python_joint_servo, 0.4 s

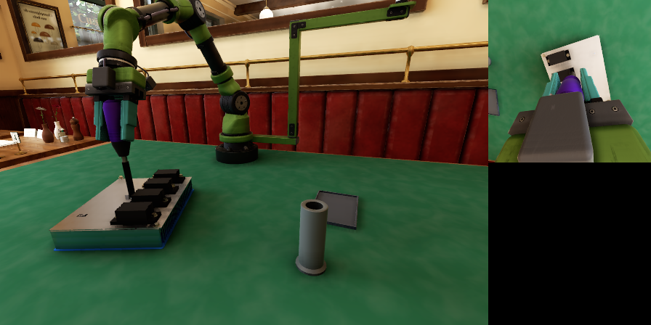R joints 30 26 35 90 -26 57 -26, 515 -5 198, 34 10 -93, 28 -96 0, 41. Camera 831 410 283, -86 -40 -31, -40 91 -4
arm.servo_j([0.517, 0.451, 0.611, 1.562, -0.461, 0.998, -0.448])
arm.gripper.move(0.041)

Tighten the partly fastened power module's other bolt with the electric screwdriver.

arm.servo_j([0.514, 0.455, 0.607, 1.570, -0.463, 0.991, -0.442])
arm.gripper.move(0.001)
